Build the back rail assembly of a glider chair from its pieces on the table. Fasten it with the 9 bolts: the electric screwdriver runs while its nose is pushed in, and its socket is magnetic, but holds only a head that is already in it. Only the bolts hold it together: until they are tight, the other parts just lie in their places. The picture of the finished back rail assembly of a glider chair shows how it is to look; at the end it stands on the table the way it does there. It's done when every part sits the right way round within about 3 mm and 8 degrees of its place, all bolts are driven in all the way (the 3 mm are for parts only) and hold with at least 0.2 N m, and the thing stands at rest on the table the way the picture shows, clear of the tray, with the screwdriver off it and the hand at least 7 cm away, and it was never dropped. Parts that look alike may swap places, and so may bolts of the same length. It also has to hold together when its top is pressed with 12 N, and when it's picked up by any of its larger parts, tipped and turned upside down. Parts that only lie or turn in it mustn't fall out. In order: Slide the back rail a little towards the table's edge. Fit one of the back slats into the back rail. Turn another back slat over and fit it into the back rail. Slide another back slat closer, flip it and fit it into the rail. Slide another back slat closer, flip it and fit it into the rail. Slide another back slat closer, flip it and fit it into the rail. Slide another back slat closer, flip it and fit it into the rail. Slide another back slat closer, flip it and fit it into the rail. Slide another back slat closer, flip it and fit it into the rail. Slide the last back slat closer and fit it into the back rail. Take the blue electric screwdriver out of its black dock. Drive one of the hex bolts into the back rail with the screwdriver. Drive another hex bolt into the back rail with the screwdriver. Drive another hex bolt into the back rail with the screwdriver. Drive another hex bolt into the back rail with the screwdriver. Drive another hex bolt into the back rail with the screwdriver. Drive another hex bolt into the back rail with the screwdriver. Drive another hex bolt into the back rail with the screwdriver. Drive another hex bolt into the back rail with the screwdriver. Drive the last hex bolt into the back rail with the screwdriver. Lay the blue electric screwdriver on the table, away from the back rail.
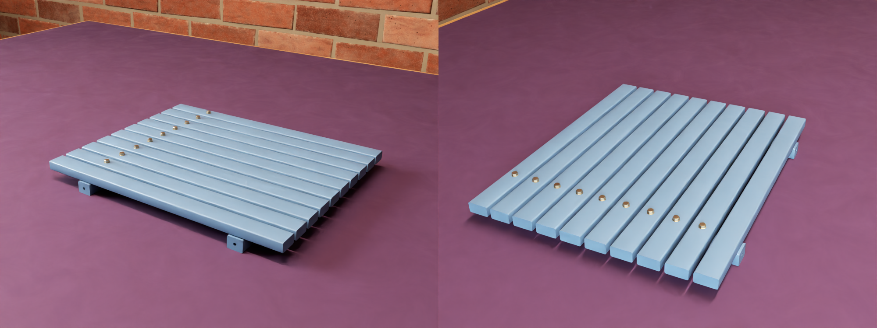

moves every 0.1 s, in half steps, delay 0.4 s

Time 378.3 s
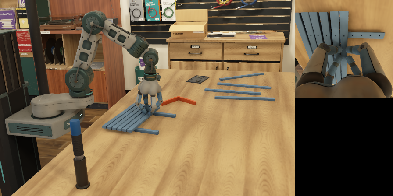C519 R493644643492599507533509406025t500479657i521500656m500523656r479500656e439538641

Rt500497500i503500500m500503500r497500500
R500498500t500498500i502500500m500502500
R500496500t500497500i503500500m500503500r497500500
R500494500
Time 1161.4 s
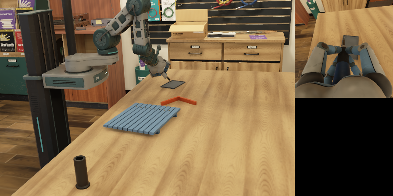C519 R514629758533555577547561436024t500478655i519500655m500521655r479500655e488529693

R496510495506500498500t499519490i472501481m496467478r533501478
R499506496504500499500t499519490i472501482m496467478r533501478
R499502498t499519490i472501482m496467478r533501478
Rt499519490i472501482m496467478r533501478
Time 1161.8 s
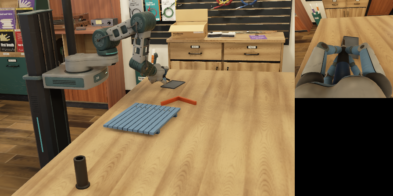C519 R513635755535543583553564445024t500478655i519500655m500521655r479500655e491546679

Rt499519490i472501482m496467478r533501478
Rt499519490i472501482m496467478r533501478
Rt499519490i472501482m496467478r533501478
Rt499519490i472501482m496467478r533501478
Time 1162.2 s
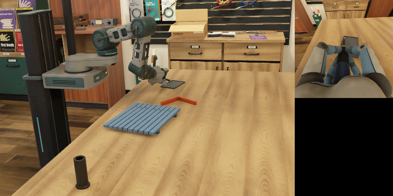C519 R512636754536540585554565447024t500478655i519500655m500521655r479500655e491550676

Rt499519490i472501482m496467478r533501478
Rt499519490i472501482m495467478r533501478
Rt499519490i472501482m495467478r533501478
Rt499519490i472501482m495467478r533501478
Rt499519490i472501482m495467478r533501478
Rt499518490i472501482m495467478r533501478
Rt499518490i472501482m495467478r533501478
Rt499518490i472501482m495467478r533501478
Rt499518491i472501483m495467478r533501478
Rt499518491i472501483m495467478r533501478
Rt499518491i472501483m495467478r533501478
Rt499518490i472501482m495467478r533501478
R501502504t499519490i472501482m495467478r533501478
R506504511t499518490i472501482m495467477r533501477
R509506516t499518490i472501482m495467477r533501477
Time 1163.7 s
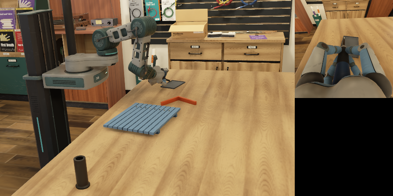C519 R512636754536540584554565447024t500478655i519500655m500521655r479500655e491550676

R510506518t499518490i472501482m495467477r533501477
R507506517t499518491i472502482m495467478r533501478
R506506511499500498500t499518491i472502482m495467478r533501478
R504504507t499518491i472502482m495467478r533501478
R502504506t499518490i472502482m495467477r533501477
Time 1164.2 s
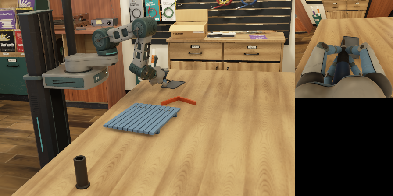C519 R514637756536540585554565447024t500478655i519500655m500521655r479500655e492551678

R502504506t499518490i472502482m495467477r533501477
R501506504t499518490i472502482m495467477r533501477
R502504506t499518491i472502483m495467478r533501478
R502502508t499518491i472502483m495467478r533501478
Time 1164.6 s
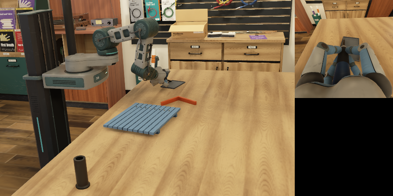C519 R515639758536540584554565447024t500478655i519500655m500521655r479500655e494553681

R502500508t499518490i472502482m495467477r534501477
R502498506t499518490i472502482m495467477r534501477
R501498504t499518491i472502482m495467477r534502477
R499498504t499518491i472502483m495467478r533502478
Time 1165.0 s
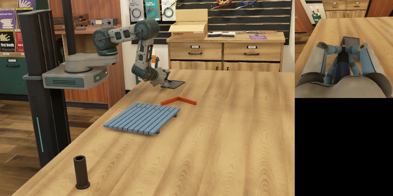C519 R515640760536539585554565447024t500478655i519500655m500521655r479500655e495554682

R500500506t499518491i472502483m495467478r533502478
R498500507t499518491i472502482m495467477r534502477
R498498507t499518491i472502482m495466477r534502477
R496498506t499518491i472502482m495466477r534502477
